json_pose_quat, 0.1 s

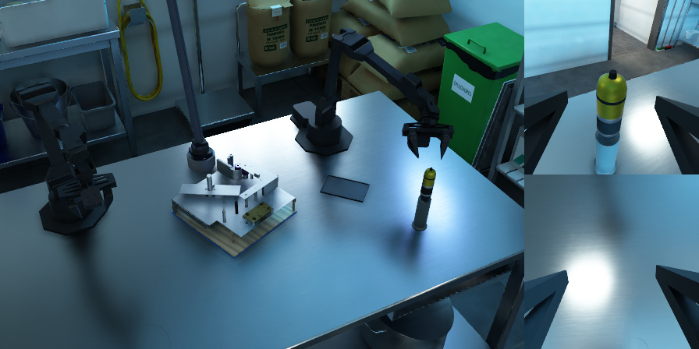R 323 -425 200, 0 0 -100, 1 100 0, 66. L 557 534 236, 81 -48 -34, -51 -86 1, 66. Camera 1635 -504 1308, -71 32 -63, 42 91 -1
{"right": {"position": [0.323, -0.425, 0.200], "rotation": [0.001, -0.003, -1.000, 0.000], "gripper": 0.066}, "left": {"position": [0.557, 0.534, 0.236], "rotation": [0.155, 0.791, -0.213, 0.553], "gripper": 0.066}}

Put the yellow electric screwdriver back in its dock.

{"left": {"position": [0.543, 0.542, 0.251], "rotation": [0.154, 0.792, -0.213, 0.552], "gripper": 0.065}}
